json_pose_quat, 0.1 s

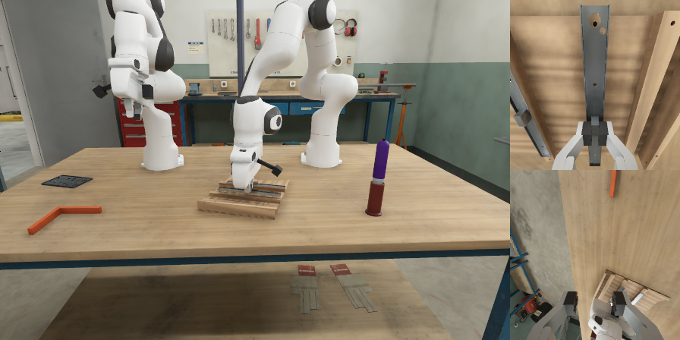R 476 -306 1053, 30 1 -95, -95 -1 -30, 40. L 450 18 810, -1 0 -100, 96 -29 -1, 7. Camera 1343 5 1186, -94 4 -33, 4 100 0
{"right": {"position": [0.476, -0.306, 1.053], "rotation": [0.111, -0.701, 0.697, -0.106], "gripper": 0.040}, "left": {"position": [0.450, 0.018, 0.810], "rotation": [0.001, -0.803, -0.595, 0.004], "gripper": 0.007}}

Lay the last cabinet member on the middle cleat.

{"right": {"position": [0.476, -0.305, 1.053]}, "left": {"position": [0.450, 0.019, 0.807], "rotation": [-0.003, -0.801, -0.599, 0.002], "gripper": 0.000}}
